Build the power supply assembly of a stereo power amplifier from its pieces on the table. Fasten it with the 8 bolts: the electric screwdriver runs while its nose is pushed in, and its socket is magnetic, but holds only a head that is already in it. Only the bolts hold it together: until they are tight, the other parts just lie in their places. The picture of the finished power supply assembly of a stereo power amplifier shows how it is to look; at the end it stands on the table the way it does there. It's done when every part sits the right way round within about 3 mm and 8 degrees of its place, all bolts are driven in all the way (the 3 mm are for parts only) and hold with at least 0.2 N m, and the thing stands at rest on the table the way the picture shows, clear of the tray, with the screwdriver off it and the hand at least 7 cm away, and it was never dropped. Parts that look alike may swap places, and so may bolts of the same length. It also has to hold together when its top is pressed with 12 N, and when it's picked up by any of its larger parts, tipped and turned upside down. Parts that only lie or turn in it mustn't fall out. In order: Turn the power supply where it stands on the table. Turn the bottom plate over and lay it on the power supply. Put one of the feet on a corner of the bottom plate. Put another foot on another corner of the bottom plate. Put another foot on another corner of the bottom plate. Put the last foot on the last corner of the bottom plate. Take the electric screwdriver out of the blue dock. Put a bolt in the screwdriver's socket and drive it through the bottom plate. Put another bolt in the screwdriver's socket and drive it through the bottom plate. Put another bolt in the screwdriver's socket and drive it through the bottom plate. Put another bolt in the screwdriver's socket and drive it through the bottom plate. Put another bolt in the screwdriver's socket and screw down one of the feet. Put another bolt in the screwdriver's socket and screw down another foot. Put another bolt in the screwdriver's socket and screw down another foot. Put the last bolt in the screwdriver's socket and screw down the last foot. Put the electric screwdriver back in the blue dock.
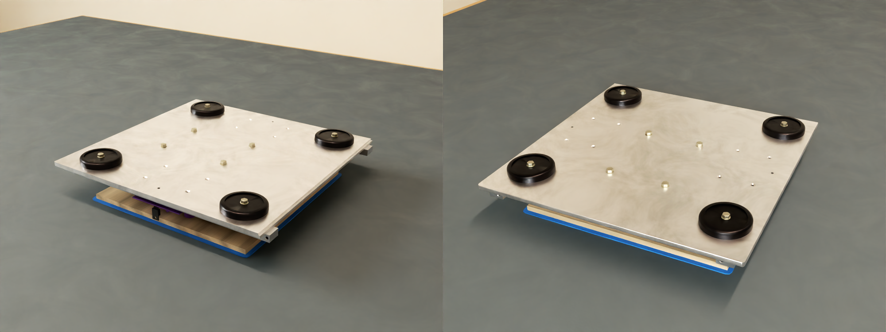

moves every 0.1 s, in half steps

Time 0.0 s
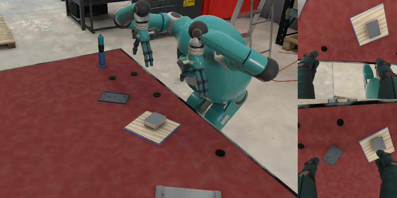C531 R493664615500600500549500413126t500425646i512574647m488574647e467638677 L546664548500600500451500587126t500575645i512426647m488426647e612638537

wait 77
R499500499
R497502494497502500500
R496506490493502501500
R493508484490502504500
R488510478487504504500
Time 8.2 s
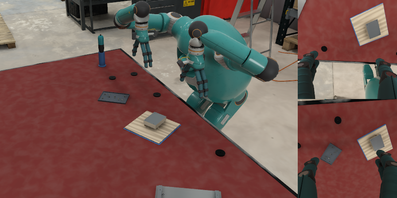C531 R492665613499600496547497412126t500425646i512574647m488574647e466639677 L546664548500600500451500587126t500575645i512426647m488426647e612638537

R485512473483506502500e494506511
R483514467479506503500 Le500500500
R480514461474504508500e491508514
R475518458473504509500
R473502454469504510500e491502519
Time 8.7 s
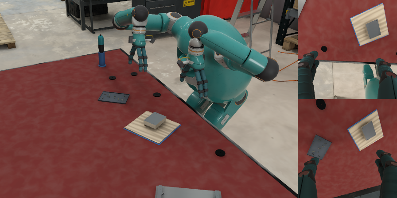C531 R487668603493597475544481412126t500425646i512574647m488574647e464641680 L546664547500600500451500587126t500575645i512426647m488426647e613638537

R471508451467504509500 Le499502499
R468502448461502511500e488516522
R468500448460498513500
R469490447457496515500e486516526
R472488449457492518500 Le497504500
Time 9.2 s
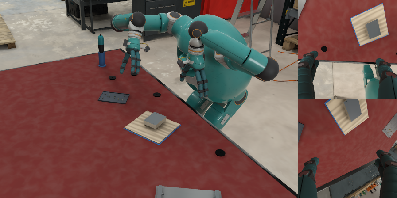C531 R479668589484583447546459421126t500425646i512574647m488574647e461646686 L546664548500600500451500587126t500575645i512426647m488426647e612638536

R478478453455488520500e486518529
R485472457454486521500e489516532 Le501496501
R494472464453482522500e488522534
R507468469454476524500e489520532 Le504494502
R518480472460474518500e492520524
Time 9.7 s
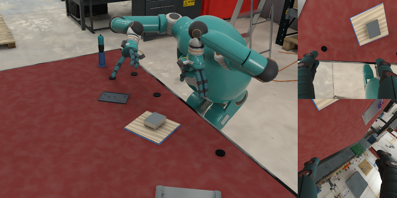C531 R475660576481545413568442455126t500425646i512574647m488574647e458651694 L546664548500600500451500587126t500575645i512426647m488426647e612638536

R529488470466474510500e497510514
R534502469470472503500e498508507
R531498474470470503500e498510507
R523482489467468509500e495514515
R524452505461466520500e494510522
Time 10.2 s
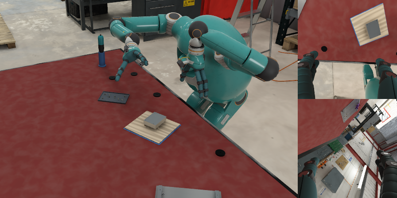C531 R483657569502519402578439490126t500425646i512574647m488574647e457654697 L546664547500600500451500587126t500575645i512426647m488426647e613638537

R536422518456462532500
R557402532453456546500
R571406546454454556500
R577424559457454559500e498476518
R575450569461454561500e499482517
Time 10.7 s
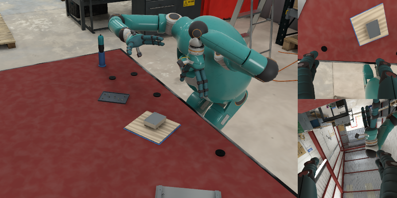C531 R500633579545487412588488546126t500425646i512574647m488574647e456650703 L546664548500600500451500587126t500575645i512426647m488426647e612639536

R571476573469454564500e499484517
R561498577474456566500
R550522577479458566500e501484516
R533534576483460567500 Le499502499
R516548573489462568500e500480514
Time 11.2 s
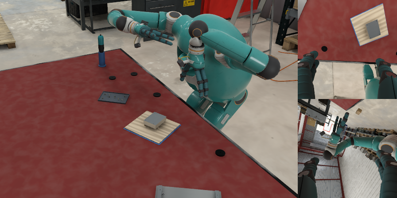C531 R515633598577505436556543571126t500425646i512574647m488574647e456644708 L546663547500600500451500587126t500575645i512426647m488426647e613637537

R499560569495464565500e500486511 Le496510498
R483556567501468565500e501482513
R468558565502472564500 Le504490502
R453562561508476561500e502486514
R443550559511480558500e501490510 Le501496501
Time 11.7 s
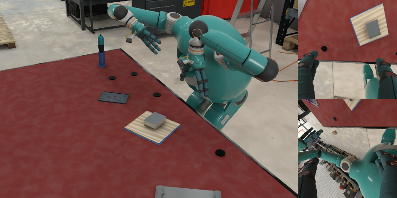C531 R510652620572557462493561579126t500425646i512574647m488574647e457639713 L546663548500600500451500587126t500575645i512426647m488426647e612639536

R434548556514484556500
R430532554514486553500e504480510
R427530551517490547500
R428518548517492544500e501490507
R432510547517494542500 Le503494500
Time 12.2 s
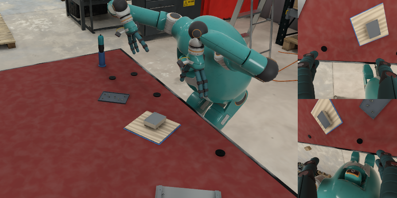C531 R490662635540589479459538583126t500425646i512574647m488574647e457636717 L546664548500600500451500587126t500575645i512426647m488426647e613637537

R436506543517498536500e503490509
R441502542516500532500
R446492539513500529500e503492506
R453492535513502526500 Le503494503
R461494531512502522500e501496501
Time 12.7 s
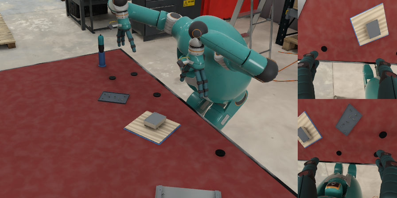C531 R473662647512599493451512586126t500425646i512574647m488574647e458634719 L546664548500600500451500587126t500575645i512426647m488426647e612638537

R469492526511502517500
R475494520509502513500
R481496515507502510500
R490496510
R496498504503500503500
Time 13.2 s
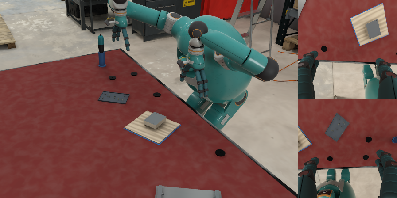C531 R467661652501600500451501587126t500425646i512574647m488574647e458633721 L546664548500600500451500587126t500575645i512426647m488426647e613638537

R499500501501500501500
hold
hold
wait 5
L488502505500496500500
L476506512500492500500t500498500i500502500m500502500e464518487
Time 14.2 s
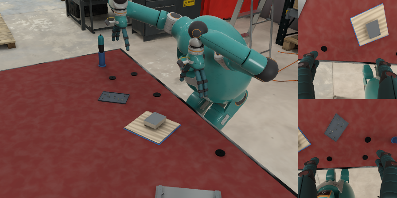C531 R466660653500600500451500587126t500425646i512574647m488574647e458633720 L545664548500600500450500587126t500575645i512426647m488426647e611639536

R499500499e497506497 L454514524500484500500t500495502i500504502m500504502e447516487
L435524536500476500500t500488504i500510503m500510503e426518485
Re499502499 L426540541500474500500t500477506i500518505m500518505e424516489
L426554541500476500500t500469504i500524504m500524504e436506496
L432568539500476500500t500472502i500521503m500521503e448504500
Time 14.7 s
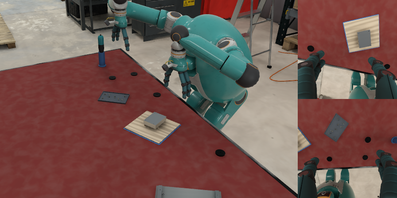C531 R466661652501600500451500587126t500425646i512574647m488574647e458633720 L529673557501600500434501575094t500553651i512443651m488443651e592643533

L438574533500478503500t500477499i500518501m500518501
L445580529500480503500t500488497i500511499m500511499
L448584529501482501500t500489495i500511497m500511497e453538503
Re501500501 L454582527501484501500t500493494i500509496m500509496
L462576521500486500500t500511497i500498496m500498496e466534504
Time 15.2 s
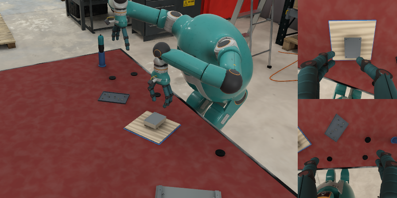C531 R466660652500600500451500587126t500425646i512574647m488574647e458633720 L513695566500600500421500561046t500528647i512465650m488465650e579652534

Re499506499 L477564513500490500500t500522498i500486497m500486497
L486542505t500526500i500480498m500480498
L497538503
L497518500
L500510500
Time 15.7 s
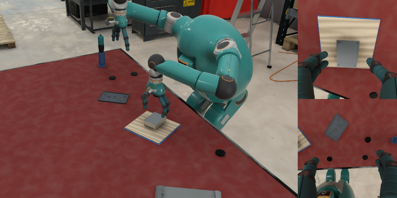C531 R466660652500600500451500587126t500425646i512574647m488574647e458633720 L509706568500600500418500558088t500553646i512448647m488448647e576658534

L500504500
L500500500
hold
hold
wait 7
L500504500
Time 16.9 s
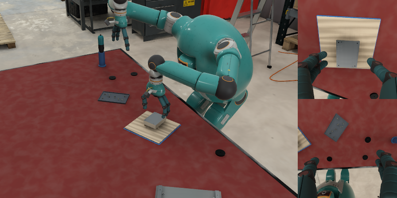C531 R466660652500600500451500587126t500425646i512574647m488574647e458633720 L509707568500600500418500558092t500555646i512446646m488446646e576658534

L500512500
L501526499
L501538499
L500544500t500498500i500502500m500502500
L499540499
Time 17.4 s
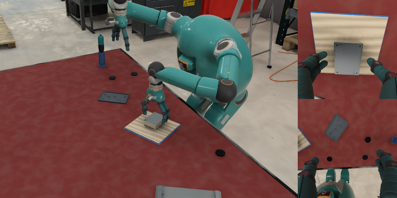C531 R466660652500600500451500587126t500425646i512574647m488574647e458633720 L510715568500600500418500558091t500554646i512446646m488446646e576661534

L500532500t500491500i500508500m500508500
L499518501t500489500i500513500m500513500
L499508501i500512500m500512500
Lt500494499i500511500m500511500
Lt500496499i500505500m500505500
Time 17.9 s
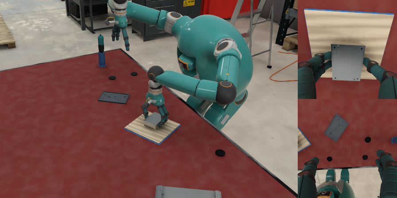C531 R466660652500600500451500587126t500425646i512574647m488574647e458633720 L509720568500600500418500558066t500542645i512460646m488460646e576664534

Lt500496500i500500501m500501500
L500500500t500497500i500503500m500503500
Lt500483498i500515498m500514498
Lt500470492i500526494m500525495
Lt500464489i500529493m500529493
hold
Lt500463488i500531492m500530492
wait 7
L500496500
L500492500
L500486500499496501500
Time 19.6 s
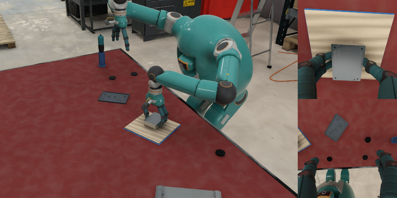C531 R466661652500600500451500587126t500425646i512574647m488574647e458633720 L509720568500600500418500557060t500539645i512462646m488462646e576664534

L499480501499490501500
L496478501500476500500i500530492
L494476503500462500500e494488500
L494480503500448500500
L494486503500440500500
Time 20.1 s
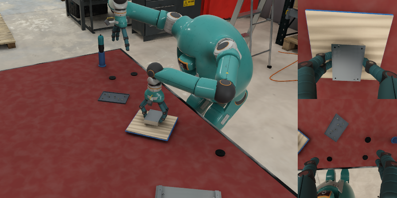C531 R466661652500600500451500587126t500425646i512574647m488574647e458633720 L508716568500600500404500527060t500539645i512462646m488462646e575662534

L494492503499438501500
L493494504499438501500
L491494503500438500500
L493496501500442500500
L494498500500452500500
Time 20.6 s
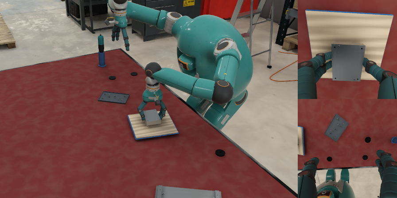C531 R466661652500600500451500587126t500425646i512574647m488574647e458633720 L506716568500600500404500470060t500539645i512462646m488462646e573663535

L497500500500464500500
L499504499499480501500
L500506500
L500506503500500500500
L500502503
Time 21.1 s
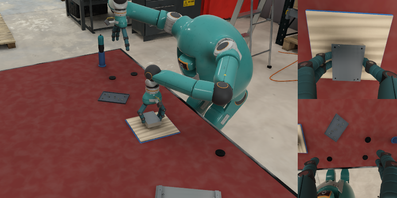C531 R466661652500600500451500587126t500425646i512574647m488574647e458633720 L506719568500600500409500458060t500539645i512462646m488462646e573665535

L500500500
L500498500
L500498500e499494499
hold
hold
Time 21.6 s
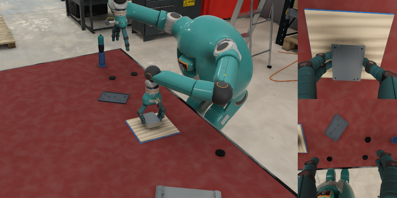C531 R466661652500600500451500587126t500425646i512574647m488574647e458634720 L506720568500600500409500458060t500539645i512462646m488462646e573665535

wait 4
L501502501t500479496i500517497m500517497
Lt500498500i500502500m500502500
Lt500501500i500499500m500499500
Lt500502500i500497500m500497500
Lt500503500i500496500m500496500
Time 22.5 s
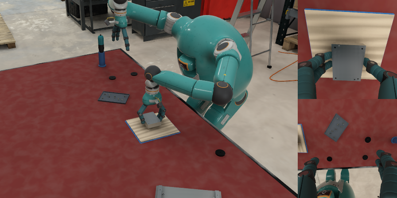C531 R466661652500600500451500587126t500425646i512574647m488574647e458634720 L506720568500600500409500458065t500542645i512460646m488460646e573665535

L500502500t500506500i500493500m500493500
Lt500515500i500486500m500486500
Lt500512500i500488500m500488500
Lt500507500i500492500m500492500
hold
hold
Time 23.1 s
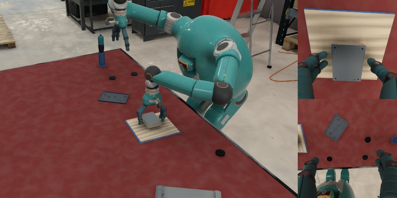C531 R466661652500600500451500587126t500425646i512574647m488574647e458634720 L506720568500600500409500458092t500555645i512446647m488446647e573665535

hold
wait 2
L500494500
L500480500
L501460499
L503438500
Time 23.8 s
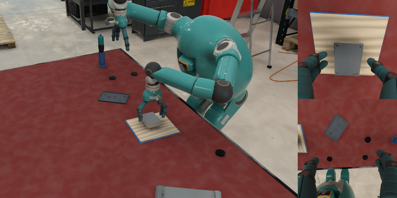C531 R466661652500600500451500587126t500425646i512574647m488574647e458634720 L506714568500600500409500458092t500555645i512446647m488446647e573663535

L501438501
L500468500
hold
hold
hold
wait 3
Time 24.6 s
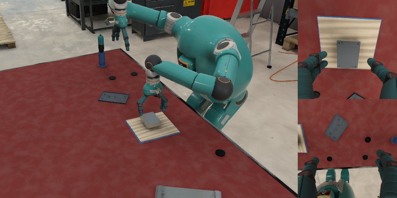C531 R466660652500600500451500587126t500425646i512574647m488574647e458634720 L506707568500600500409500458092t500555645i512446647m488446647e572659535

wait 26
Lt500504501i500496501m500496501
Lt500511501i500489501m500489501
Lt500517501i500486501m500486501
Lt500516499i500485499m500486499
Li500490499m500490499
Lm500494499
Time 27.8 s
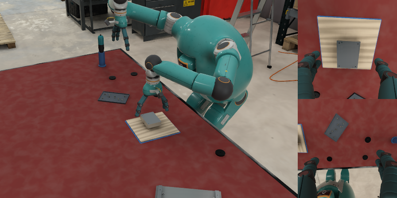C531 R466660652500600500451500587126t500425646i512574647m488574647e458634720 L506707568500600500409500458126t500574646i512428647m488429647e572659535

hold
hold
hold
hold
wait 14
R496500496500498500500t500507500i500493500m500493500e501492501 L493496501500504500500t500492500i500507500m500508500
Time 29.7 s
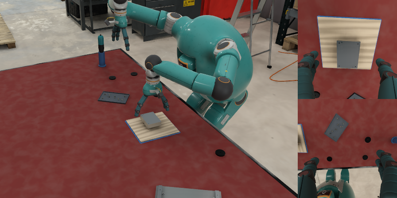C531 R466661652500600500451500587126t500425646i512574647m488574647e458634720 L506707568500600500409500459126t500575645i512426647m488426646e572659535

R486502488500494500500t500512500i500488500m500488500e504486499 L479492501500510500500t500487500i500512500m500513500
R473506476500490500500t500511500i500489500m500489500e505482490 L458486501500522500500t500488500i500511500m500512500
R455512463500482500500t500509499i500490499m500490499e505482479 L435482503500536500500t500491500i500510500m500511500
R441516451499476501500t500507500i500489500m500489500e507476469 L414474504500546500500t500493500i500511500m500512500
R434532447500476500500t500506500i500489500m500489500e506482462 L405480504499552499500t500494500i500511500m500512500
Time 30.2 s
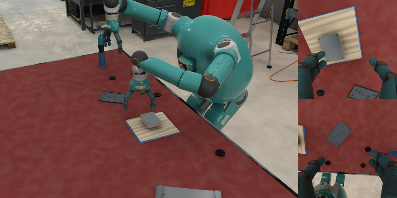C531 R455664643501600501438500579098t500441646i512556647m488556647e459629715 L489703569501600501401501488097t500559646i512444647m488446647e559659540

R434538447499476501500t500506500i500488500m500488500 L398478502499554501500t500494500i500511500m500512500
R437550450499476501500t500507500i500489498m500489498 L397484503499556501500t500494500i500511499m500512496
R441560451500476500500t500507500i500489494m500489494 L399490504499554501500t500493500i500511495m500512491
R445560453499478501500t500508500i500488488m500488488 L402488504500552503500t500492500i500511490m500513486
R449564457499480501500t500508499i500487486m500487486 L418492503500544503500t500491498i500513485m500511488
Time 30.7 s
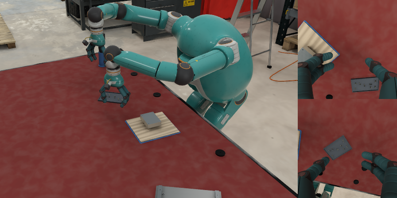C531 R440676631501600500424501565072t500450646i512539641m488539641e459634701 L464699570501600501406501534071t500550646i512460643m488464639e536655556

R451568459499480501500t500509495i500489489m500489489 L441494501499532501500t500491494i500511488m500510492
R453568459499480501500t500509491i500490494m500490494 L465498500499520501500t500491491i500510493m500510497
R459570465499482501500t500510488i500490498m500490498 L486500500t500490488i500510498m500509499
R467562471499486501500t500512488i500489500m500489500 Lt500489489i500512500m500506500
R477544478499492501500t500510492i500495500m500495500 Lt500490492i500505499m500506499
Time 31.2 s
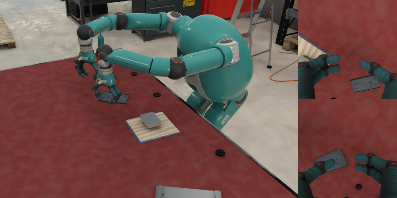C531 R427696620501600500414501550036t500467632i512521631m488521631e461644687 L456698570500600500413500549037t500532632i512479631m488478631e529652564

R488524487499496501500t500508496i500495500m500495500 Lt500493496i500506499m500505499
R494510497t500506499 Lt500494499m500504500
R497502500t500505500 Lt500495500i500503500
Rt500508500 Lt500493500
Rt500506500
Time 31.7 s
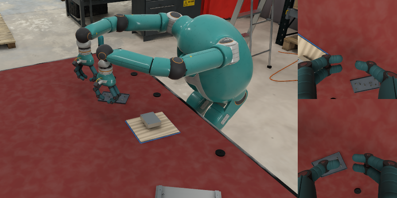C531 R426698619501600499413501550023t500477630i512518630m488518630e462645685 L456698570500600500413500549024t500523629i512483630m488482631e529652564

Rt500505500 Lt500495500
Rt500501499i500498500m500498500 Lt500499499i500501499m500502499
Rt500504497i500495498m500495498 Lt500496498i500505498m500505498
Rt500508495i500492496m500492496 Lt500492496i500508497m500508496
Rt500501501i500501501m500501501 Lt500499501i500499501m500499500
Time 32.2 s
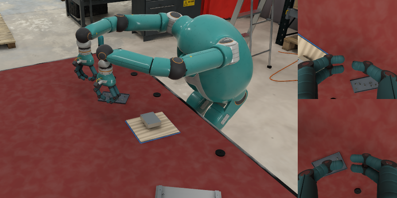C531 R426698619501600499413501550010t500485626i512512628m488512628e462645685 L456698570500600500413500549011t500516627i512488628m488488628e529652564

Ri500504502m500504502
Rt500496503
hold
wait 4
B500501500
B501503502
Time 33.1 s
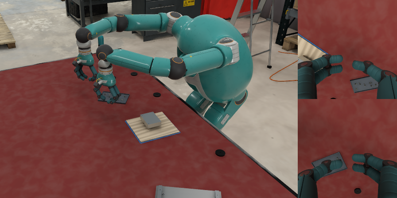C531 R426698619501600499413501550019t500482629i512517631m488517631e462645685 L456698570500600500413500549019t500519629i512483631m488483630e529652564

B502506503
B502509505
B503512506
B504515508
B505517509
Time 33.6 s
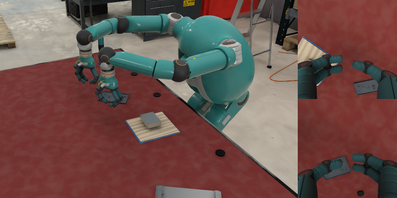C531 R428698612501600499412501548019t500482629i512517631m488517631e463645677 L459698564500600500412500548019t500519629i512483631m488483630e533652557

B505520511
B506522512
B507525513
B507527514
B508529516
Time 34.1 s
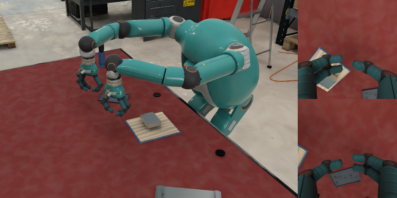C531 R435698590501600499410501544019t500482629i512517631m488517631e466645658 L468698543500600500410500543019t500519629i512483631m488483630e542652542

B508531517
B508533518
B509535518
B509536519
L499500499 B510536520
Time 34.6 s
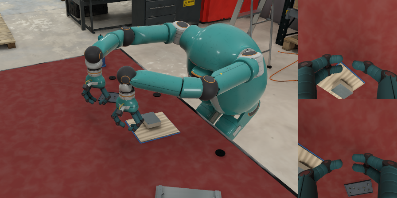C531 R447698561501600499407501537019t500482629i512517631m488517631e473645631 L483698517500600500407500537019t500519629i512483631m488483630e557652521

B510537520
B510538520
B510539521
B510539521
B510539521
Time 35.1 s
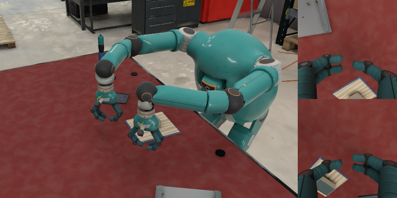C531 R462698530501600500405501530019t500482629i512517631m488517631e483645601 L502698488500600500404500529019t500519629i512483631m488483630e575652498

B510539521
B510538520
B510538520
B509537520
B509536519
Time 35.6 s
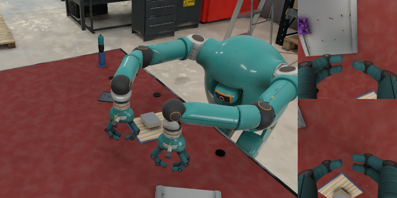C531 R480698499501600500402501522019t500482629i512517631m488517631e495645573 L523698461500600500402500522019t500519629i512483631m488483630e595652477

B509534518
B509533518
B508531517
B507529515
B507527514
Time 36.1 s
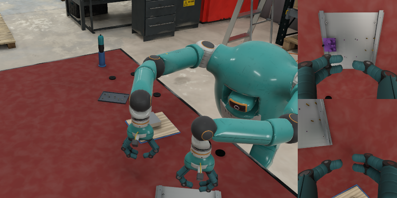C531 R496698477501600500401501516019t500482629i512517631m488517631e507645549 L540698441500600500401500516019t500519629i512483631m488483630e613652460

B507525514
B506523513
B505520511
B505517509
B504515507
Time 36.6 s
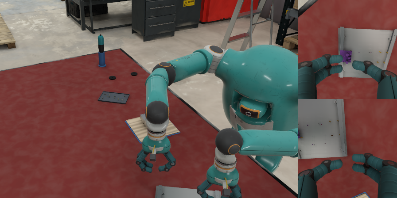C531 R510698459501600500401501511019t500482629i512517631m488517631e516645534 L556698426500600500401500511019t500519629i512483631m488483630e626652449

B503512506
B503509505
B502506504
B501503502
hold
